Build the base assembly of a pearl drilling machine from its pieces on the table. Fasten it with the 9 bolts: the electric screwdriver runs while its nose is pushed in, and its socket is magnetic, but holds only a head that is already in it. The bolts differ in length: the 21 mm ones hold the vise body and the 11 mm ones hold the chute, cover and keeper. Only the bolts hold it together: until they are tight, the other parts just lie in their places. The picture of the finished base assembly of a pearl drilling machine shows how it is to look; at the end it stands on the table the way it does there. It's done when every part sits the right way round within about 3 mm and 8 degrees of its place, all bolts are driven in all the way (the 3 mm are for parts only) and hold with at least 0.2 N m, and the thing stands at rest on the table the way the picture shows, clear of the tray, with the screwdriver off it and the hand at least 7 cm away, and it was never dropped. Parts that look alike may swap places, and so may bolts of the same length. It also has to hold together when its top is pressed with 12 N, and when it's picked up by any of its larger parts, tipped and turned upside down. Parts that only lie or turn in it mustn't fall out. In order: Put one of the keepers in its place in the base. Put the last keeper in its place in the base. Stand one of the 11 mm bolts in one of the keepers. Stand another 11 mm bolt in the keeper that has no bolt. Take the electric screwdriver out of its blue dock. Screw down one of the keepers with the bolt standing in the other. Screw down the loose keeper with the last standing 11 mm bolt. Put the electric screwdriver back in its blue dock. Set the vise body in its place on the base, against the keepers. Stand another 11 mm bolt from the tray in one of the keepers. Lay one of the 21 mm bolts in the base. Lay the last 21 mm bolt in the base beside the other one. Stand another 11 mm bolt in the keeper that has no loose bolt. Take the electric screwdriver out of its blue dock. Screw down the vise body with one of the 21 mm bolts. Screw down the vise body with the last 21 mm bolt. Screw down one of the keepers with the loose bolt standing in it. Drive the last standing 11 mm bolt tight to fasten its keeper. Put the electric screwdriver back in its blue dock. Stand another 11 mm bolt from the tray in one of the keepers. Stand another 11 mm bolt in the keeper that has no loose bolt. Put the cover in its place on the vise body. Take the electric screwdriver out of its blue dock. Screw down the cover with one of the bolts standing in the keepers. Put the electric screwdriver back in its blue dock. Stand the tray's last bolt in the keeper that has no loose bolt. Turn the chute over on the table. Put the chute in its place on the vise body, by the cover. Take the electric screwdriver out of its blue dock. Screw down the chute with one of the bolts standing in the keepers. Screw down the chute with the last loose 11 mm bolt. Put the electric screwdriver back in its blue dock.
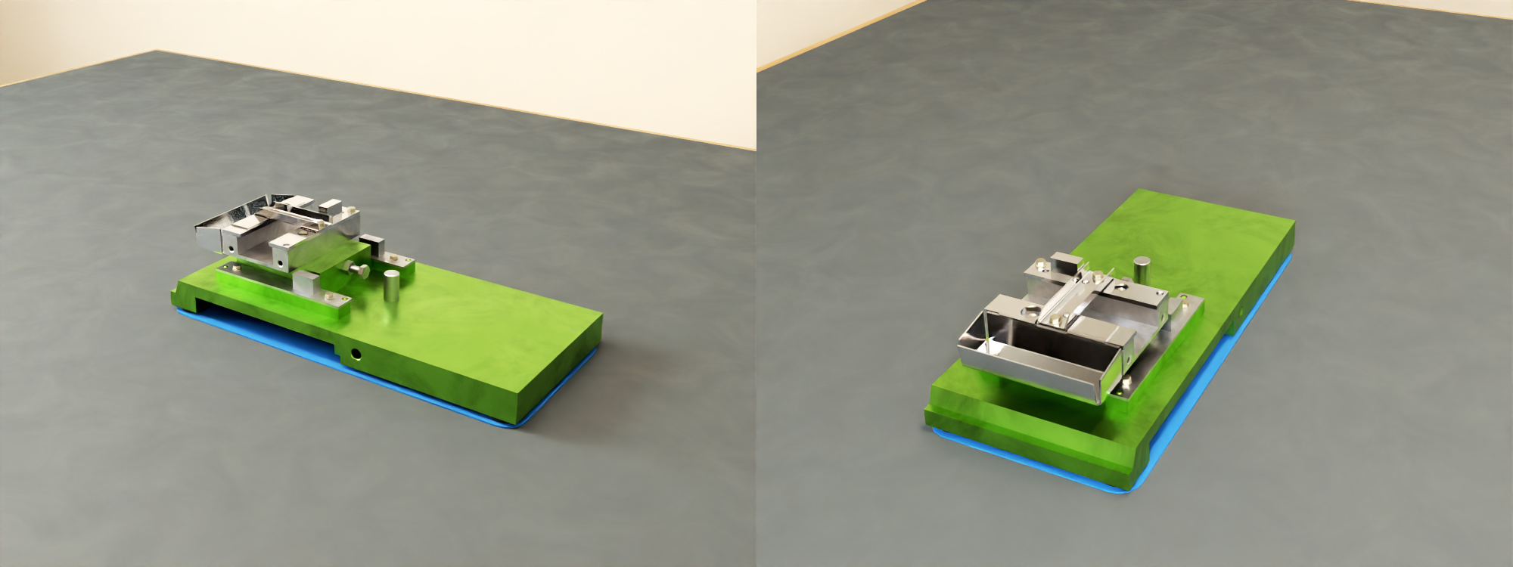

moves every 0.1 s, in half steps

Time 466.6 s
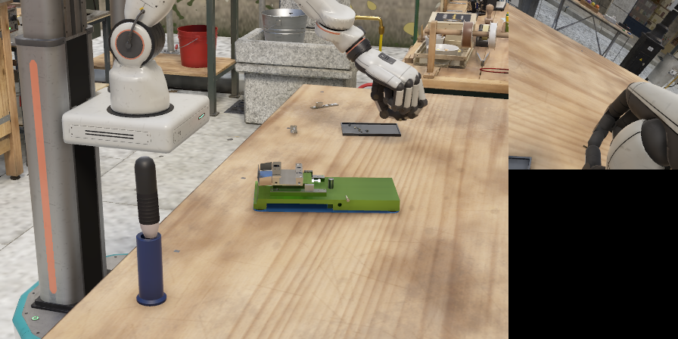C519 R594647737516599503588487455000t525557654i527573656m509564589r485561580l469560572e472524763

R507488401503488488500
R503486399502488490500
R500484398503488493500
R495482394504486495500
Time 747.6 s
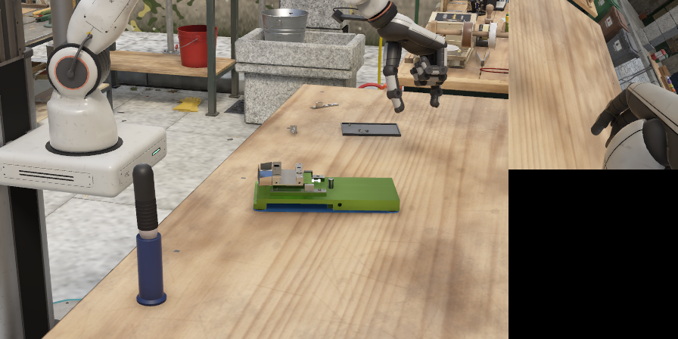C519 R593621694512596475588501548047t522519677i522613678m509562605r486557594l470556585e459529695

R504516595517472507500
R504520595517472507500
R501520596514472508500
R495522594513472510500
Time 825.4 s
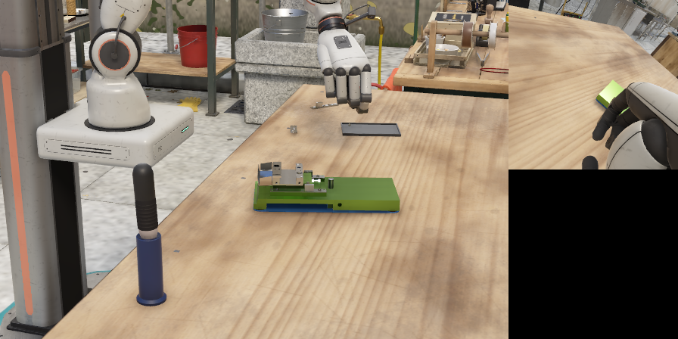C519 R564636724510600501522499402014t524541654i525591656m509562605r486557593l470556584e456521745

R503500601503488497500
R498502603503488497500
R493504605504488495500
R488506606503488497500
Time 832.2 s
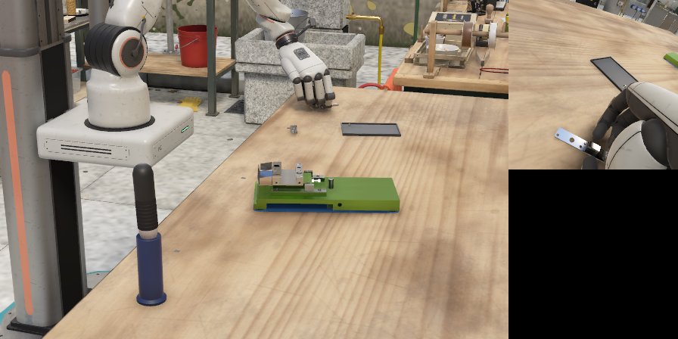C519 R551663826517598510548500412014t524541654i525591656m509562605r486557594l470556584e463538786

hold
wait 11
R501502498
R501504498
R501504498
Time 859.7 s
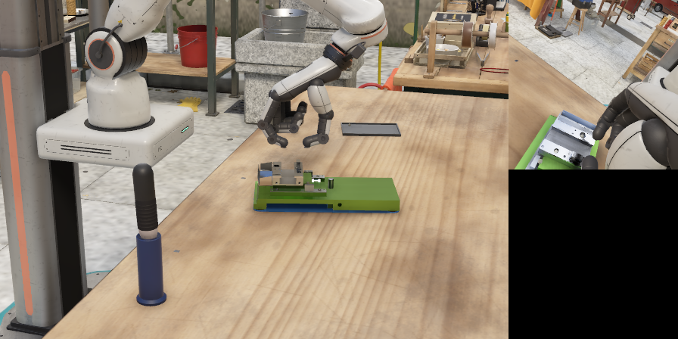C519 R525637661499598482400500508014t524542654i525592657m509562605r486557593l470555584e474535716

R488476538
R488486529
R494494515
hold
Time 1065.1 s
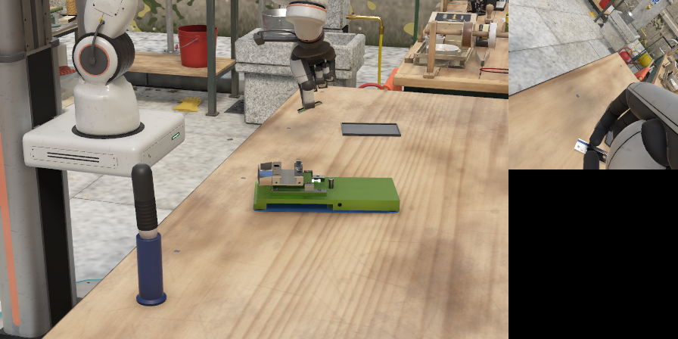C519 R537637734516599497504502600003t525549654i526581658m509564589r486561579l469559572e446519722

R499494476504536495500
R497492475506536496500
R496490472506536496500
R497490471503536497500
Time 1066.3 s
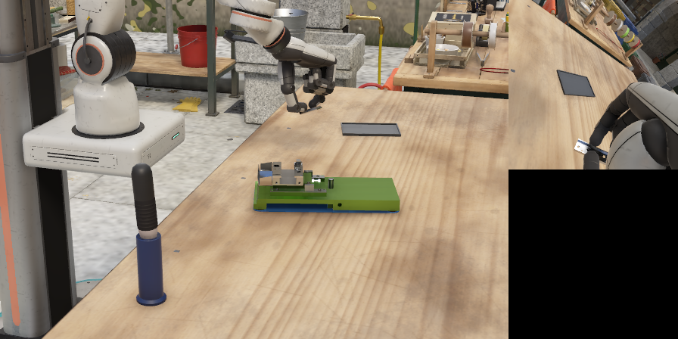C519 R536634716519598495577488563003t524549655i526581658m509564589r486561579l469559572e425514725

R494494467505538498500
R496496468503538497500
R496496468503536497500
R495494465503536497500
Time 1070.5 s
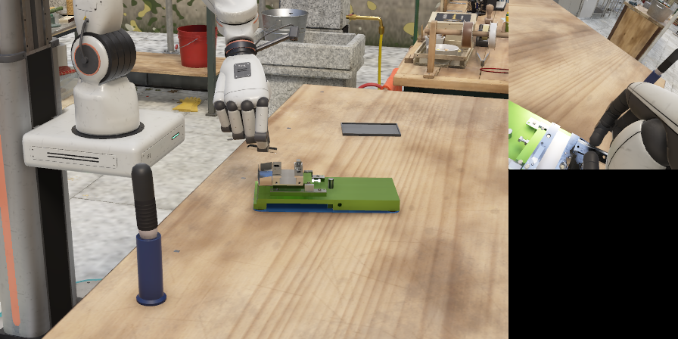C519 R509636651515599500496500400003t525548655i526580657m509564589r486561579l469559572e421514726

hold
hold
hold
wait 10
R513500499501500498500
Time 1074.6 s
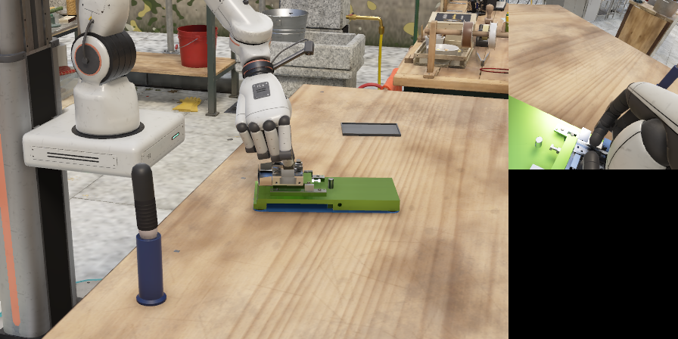C519 R522644650524597500496501400003t524548655i526580657m509564589r486561579l469559572e433516720

R498500506
hold
R497502501
hold
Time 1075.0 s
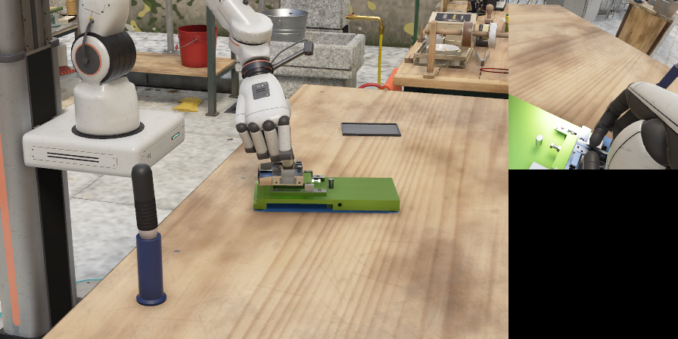C519 R522645651524597500496501400003t524548655i526580657m509564589r486561579l469559572e433516720

hold
R499502502i501494497
hold
R500502500
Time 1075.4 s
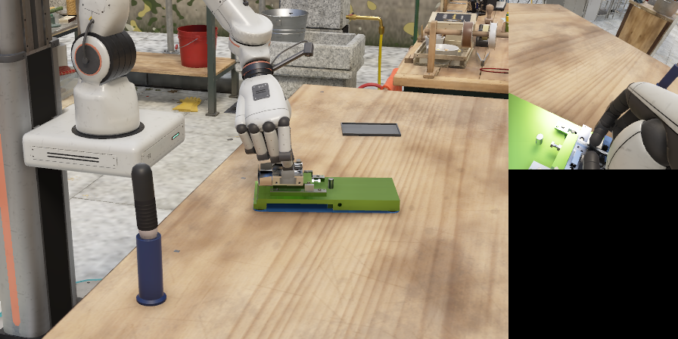C519 R522645651524597500496501400003t524548655i526580657m509564589r486561579l469559572e433516720

Rt501505498
hold
R498498499
hold
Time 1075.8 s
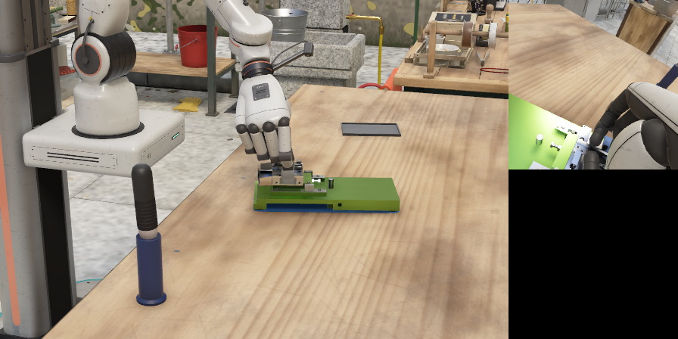C519 R522645651524597500496501400003t525548655i526580657m509564589r486561579l469559572e433516720

Rt501506498
hold
hold
hold
hold
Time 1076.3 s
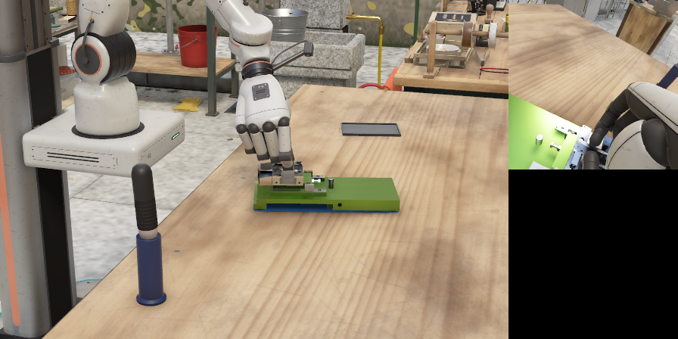C519 R522645651524597500496501400003t525548655i526580657m509564589r486561579l469559572e433516720

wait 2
R500500500
R504502502
R503504503
R500504504
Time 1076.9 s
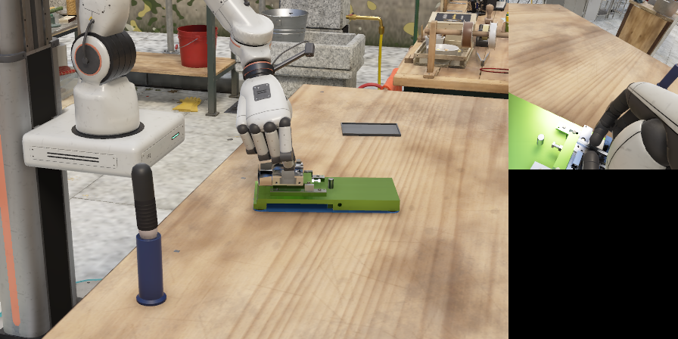C519 R523645651524597500496501400003t525548655i526580657m509564589r486561579l469559572e433516720

R498500504
R497500503
R495500502
R494500500
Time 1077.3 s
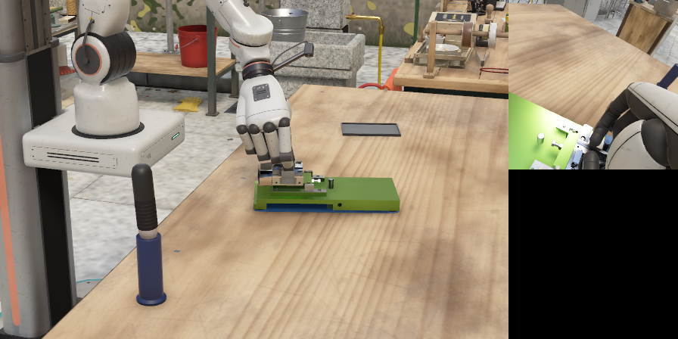C519 R522646652524597500496501400003t525548655i526580657m509564589r486561579l469559572e433516720

R495502496
R498502495
R500500496
R502500496i501496498
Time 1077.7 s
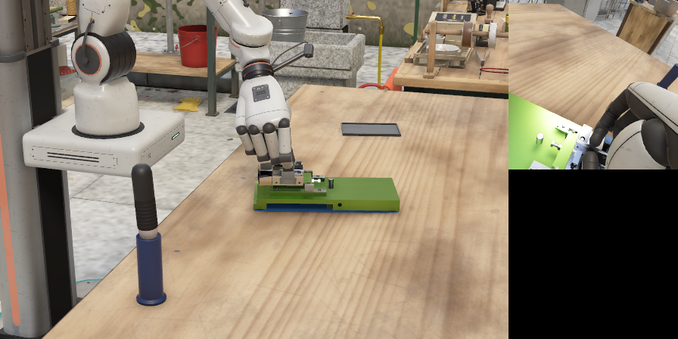C519 R522646651524597500496501400003t525547655i526579657m509564589r486561579l469559572e433516720

R503500499t500507497
R504500502t500507497
R502500501
R497498501
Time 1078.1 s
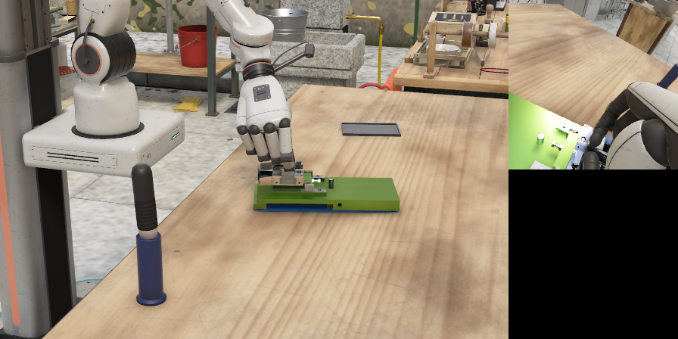C519 R522646651524597500496501400003t524548655i526580657m509564589r486561579l469559572e434516720

hold
hold
R498500499
hold
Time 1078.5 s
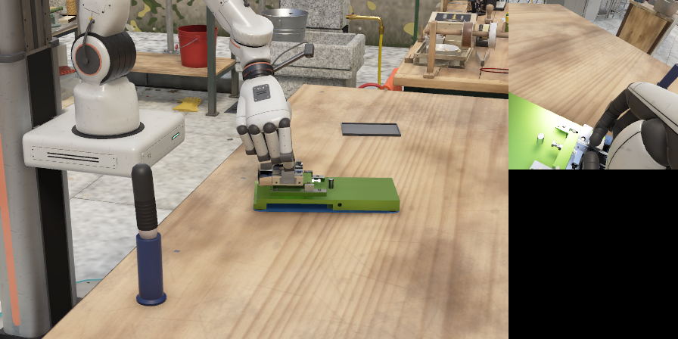C519 R522646651524597500496501400003t524548655i526580657m509564589r486561579l469559572e433516720

hold
hold
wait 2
Rt500505498i500497499
Rt500501500i500499500
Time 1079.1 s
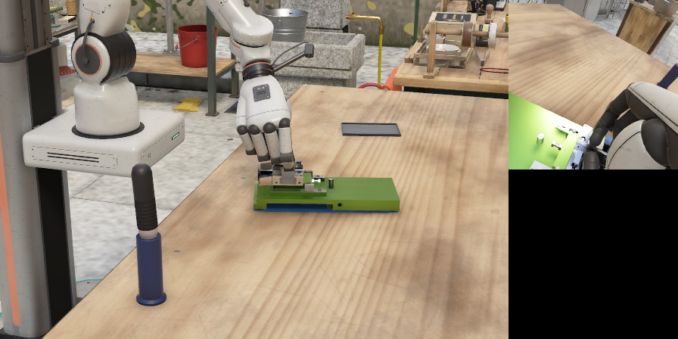C519 R522646651524597500496501400003t524548655i526580657m509564589r486561579l469559572e433516720

R498498499t500499500i500501500
Rt500498500i500502500
Rt500497500i500503500
Rt500496500i499507500m500499504r500499502l500499502
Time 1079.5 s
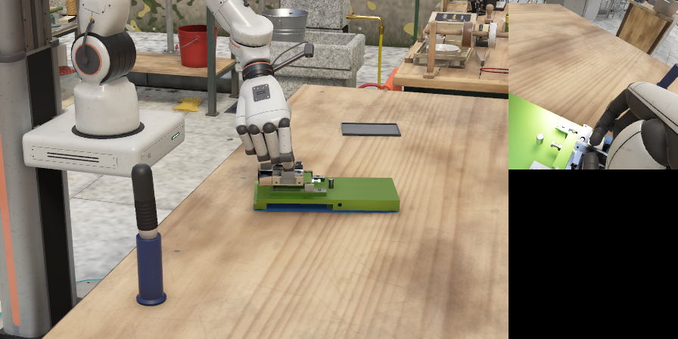C519 R522646651524597500496501400006t524546655i526582657m509564589r486561579l469559572e433516720

Rt500493499i499510499m500498509r500495505l501496504
Rt500496499m500497511r500497508l500499506
Rt500499500i499504500m500499510r500499505l501499504
Rt500501500m500500507r500500503l501499508
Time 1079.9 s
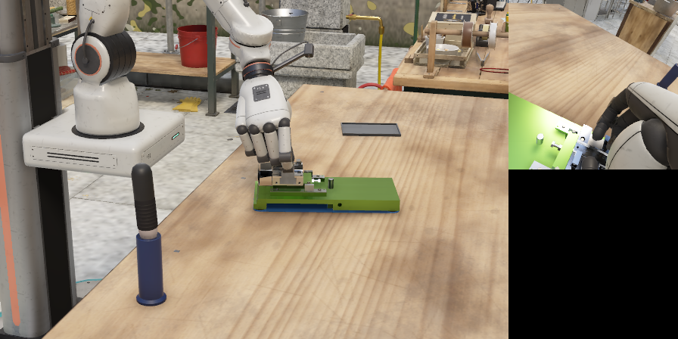C519 R522646651524597500496501400014t524541655i525591656m509561601r486558587l469557578e433516720

Rr500500503
hold
Rr500500503
Rr500500503
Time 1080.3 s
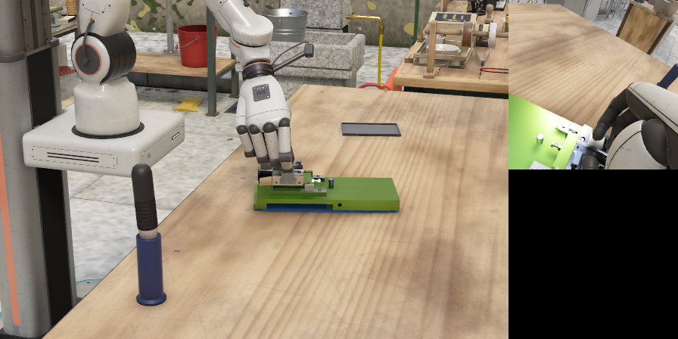C519 R522646651524597500496501400014t524541654i524592657m509561605r486557590l470555584e433516720

Rr500500503l500500501
Rr500500503
hold
hold
hold
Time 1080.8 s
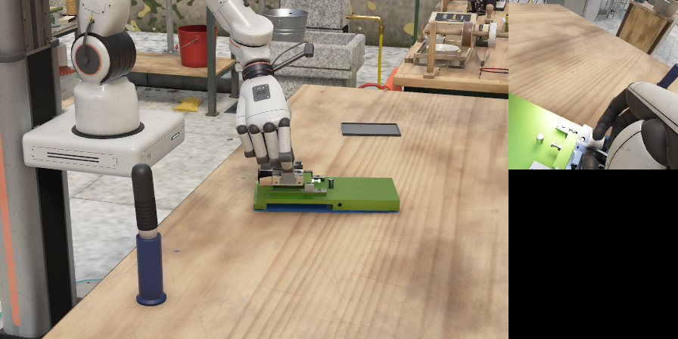C519 R522646651524597500496501400014t524541654i524592657m509561605r486557594l469555585e433516720

R496486498
R492468492
R487458486
R480462481
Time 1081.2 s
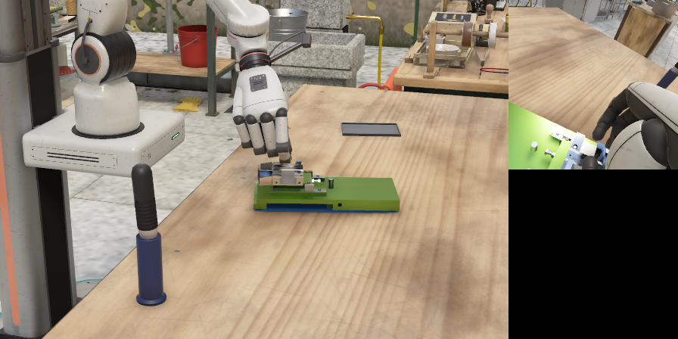C519 R520639649524597500496501400014t524541654i524592657m509561605r486557594l469555585e429515722

R473470476
R470476474
R470482474
R471486477
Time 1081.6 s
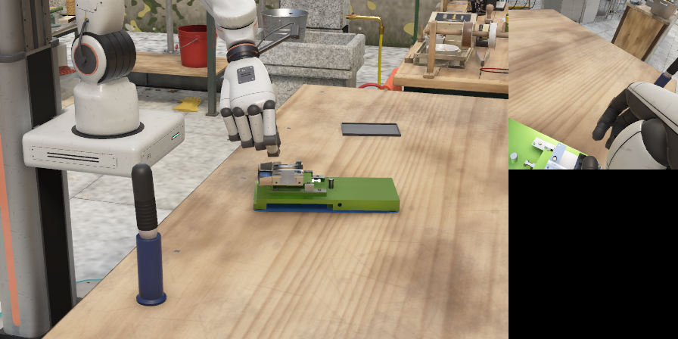C519 R514635644524597500496501400014t524541654i524592657m509561605r486557594l469555585e424514724

R478492484
hold
hold
hold
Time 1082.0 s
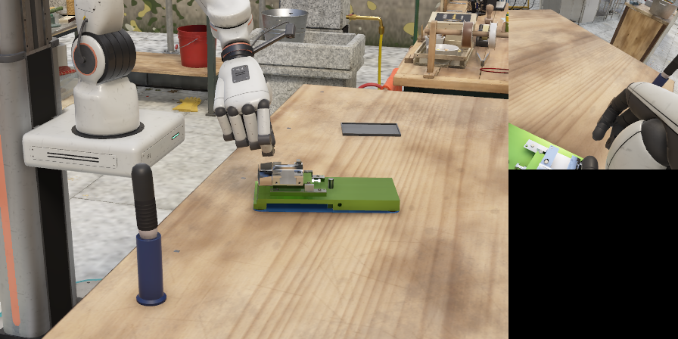C519 R512634642524597500496501400014t524541654i524592657m509561605r486557594l469555585e422514725

hold
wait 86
R498496499
R498488499
R497484501
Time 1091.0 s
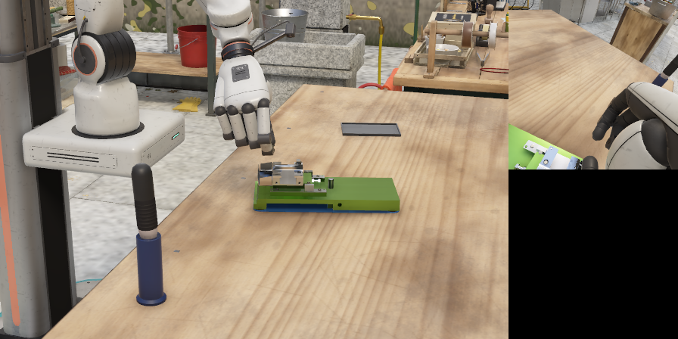C519 R512633642524597500496501400014t524541654i524592657m509561605r486557594l469555585e422514725

R497488501
hold
R500498500
hold
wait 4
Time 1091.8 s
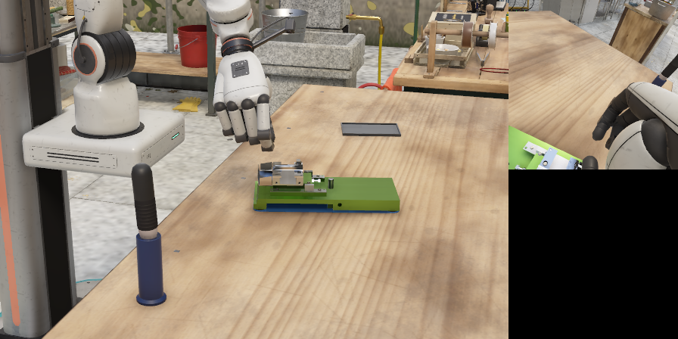C519 R512632642524597500496501400014t524541654i524592657m509561605r486557594l469555585e421514726

Rt507503502i500502499m499501502
Rt535519503i502508498m499503510r499501506l500500501
Rt560543492i503514497m498517531r498507523l497504509
Rt560565473i505518495m498536542r496528543l494513525
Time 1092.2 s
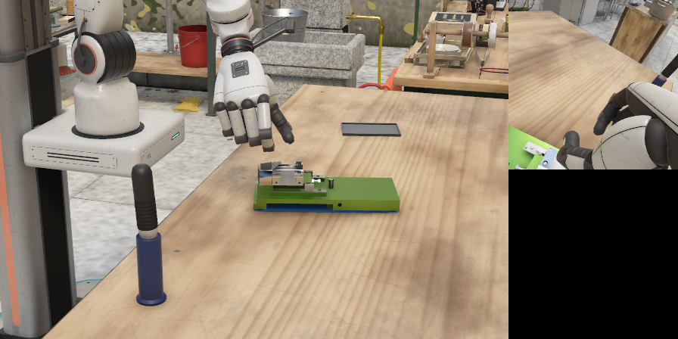C519 R512632642524597500496501400000t575571654i527603654m507571628r485561611l467557591e421514726

Rt531574456i505514495m499550538r496547545l489530537
Rt507552463i505508496r497543529l491536532
Rt495526482m500519507r499525511l491526517
Rt494508496m500508501r500510503l494512505
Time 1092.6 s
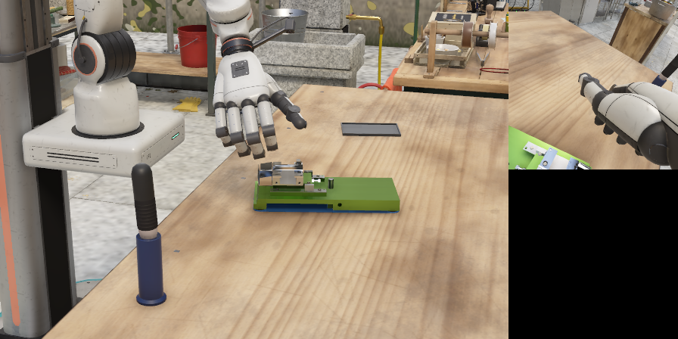C519 R512632642524597500496501400000t594634613i533614649m507616657r481608650l457594629e421514726

Rt496502502r500504501l497505501
Rt498501500
hold
hold
R499494497
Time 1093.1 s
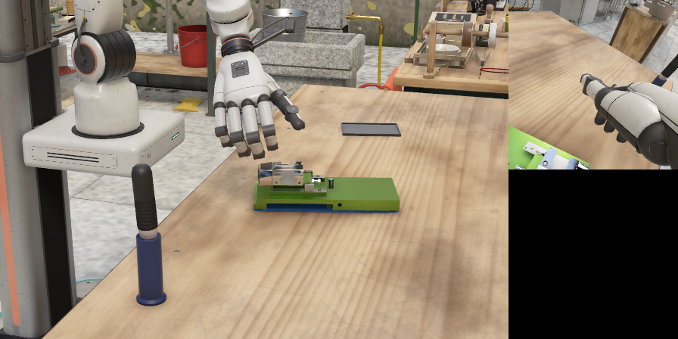C519 R512632642524597500496501400000t591636614i533614649m507619657r481611650l455598629e421514726

R498470488499498502500
R500446474500498504500
R508438451500494515500
R516440431500490526500
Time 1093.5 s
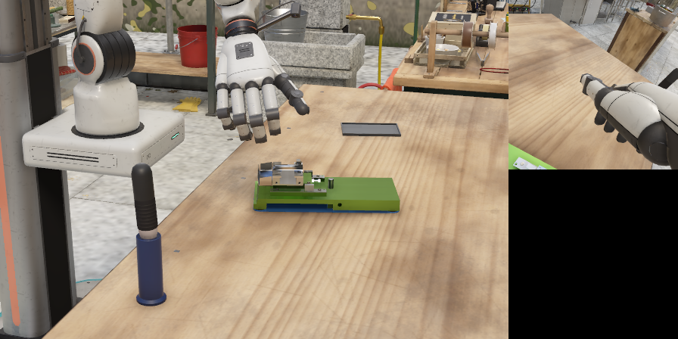C519 R512621634517599501499501400000t592636614i533614649m507619657r481611650l455598629e421514726

R518454425499490532500
R517464425498488536500
R512476429498488536500
R508482434497488533500
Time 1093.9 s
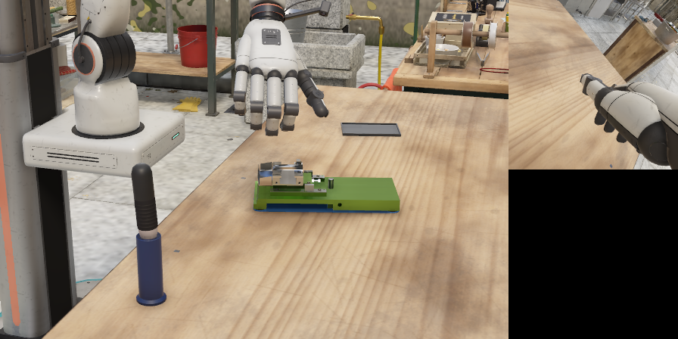C519 R514614618490599501507502400000t592636614i533614649m507619657r481611650l455598629e434517715

R506486433494486534500
R503490436492486534500
R500494439492488534500
R498498443492488534500
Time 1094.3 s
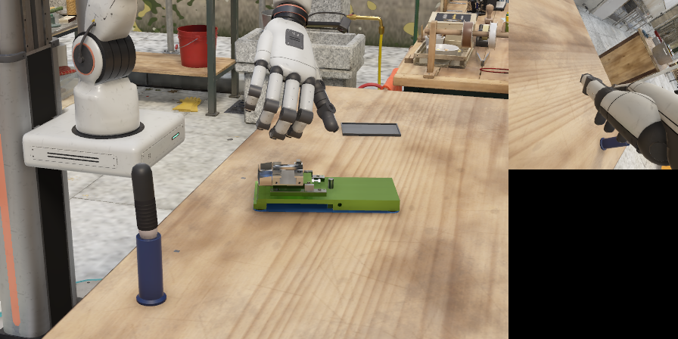C519 R513612604465594496516502401000t592636614i533614649m507619657r481611650l455598629e446522704

R494502443490488535500
R491502444490488533500
R490502446490486533500
R488504447488486534500
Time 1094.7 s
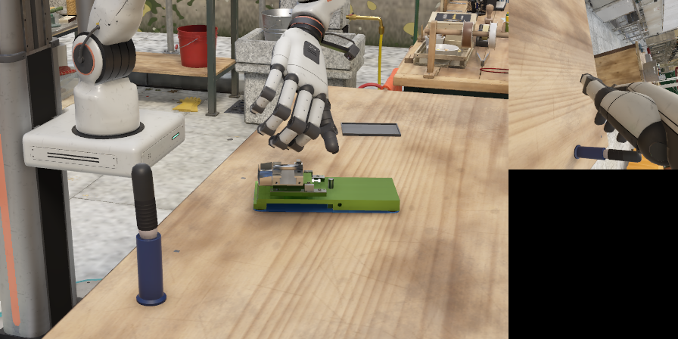C519 R510612591443581487525502403000t592636614i533614649m507619657r481611650l455598629e456529696

R484508450488488534500
R478512449488488534500
R472516447488486534500
R466518447486486533500
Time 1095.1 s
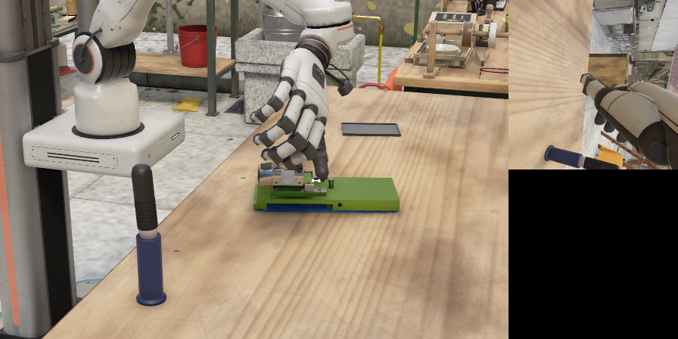C519 R504614579426563475533502406000t592636614i533614649m507619657r481611650l455598629e462536690

R460520446485486531500
R455522446485486531500
R447524445484486532500
R441526445484488532500
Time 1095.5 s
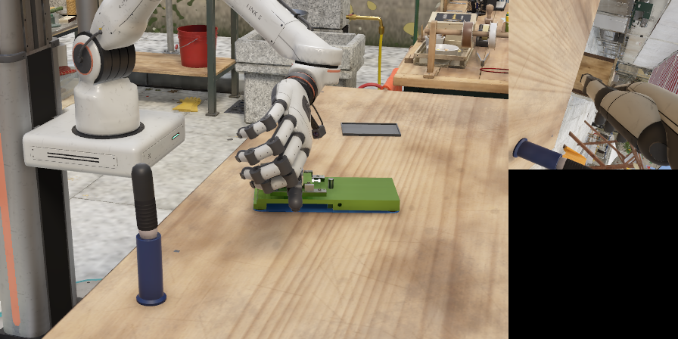C519 R493618566417540462541501409000t592636614i533614649m507619657r481611650l455598629e464540685

R437524448487488527500
R437520449489490521500
R442512456492494514500
R458504467
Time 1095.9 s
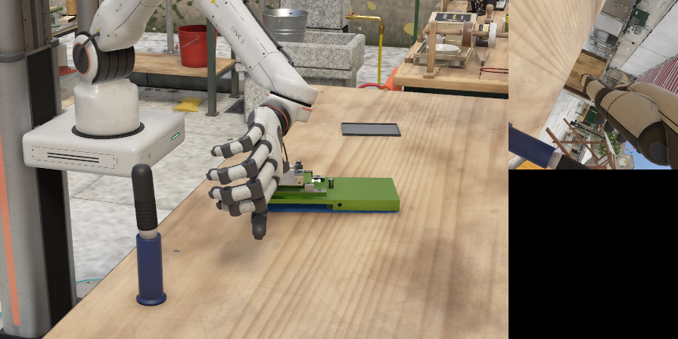C519 R480621554414525456546501411000t592636614i533614649m507619657r481611650l455598629e462544679

R477500484499498502500
hold
hold
hold
hold
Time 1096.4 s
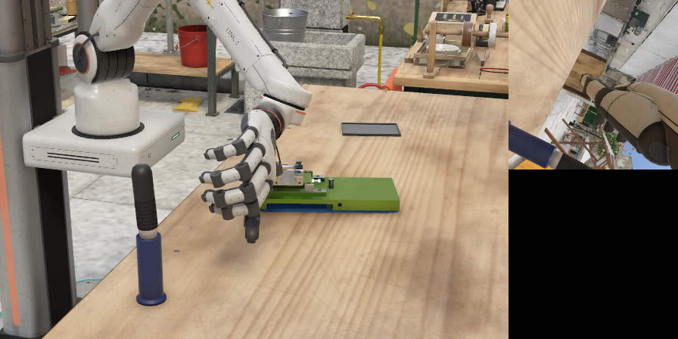C519 R479621553414525455546501411000t592636614i533614649m507619657r481611650l455598629e460544678

hold
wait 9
R489500495
R470508483
R454514474
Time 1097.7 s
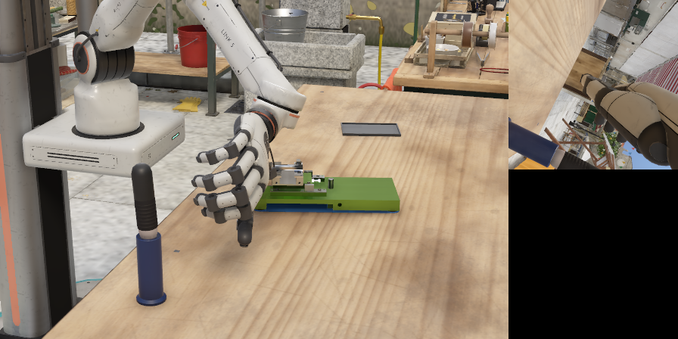C519 R475623550414525455546501411000t592636614i533614649m507619657r481611650l455598629e459544677

R450516475
R451514477
R453512478
R452508480
